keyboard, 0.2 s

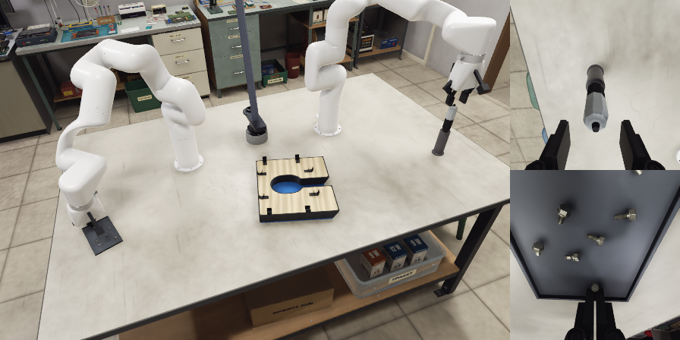R -631 891 827, -24 93 27, -74 0 -67, 2. L 719 668 1169, 0 100 0, -97 0 -24, 50. Camera 923, -4 64 77, 100 6 0

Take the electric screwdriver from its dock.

R> x2 L> a1 f16 s2 e6
